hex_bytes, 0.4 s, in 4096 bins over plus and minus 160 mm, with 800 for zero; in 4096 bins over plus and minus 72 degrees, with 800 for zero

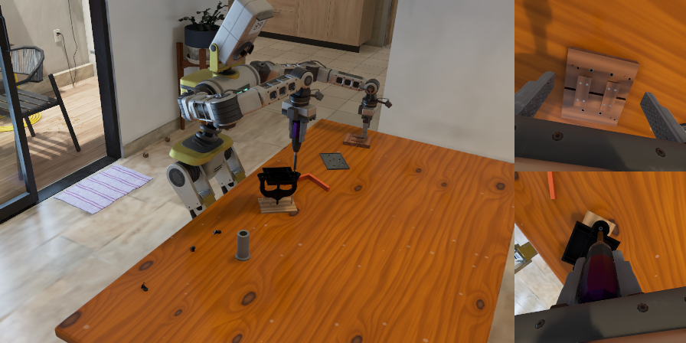R 161 716 1598, 0 100 0, 74 0 -67, 32. L 533 925 2162, 0 100 0, -31 0 -95, 110. Base. Camera 993, 2 47 88, 100 -3 0

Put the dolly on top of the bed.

81A80B83E800800800CC67F57FC867800800800000800800800
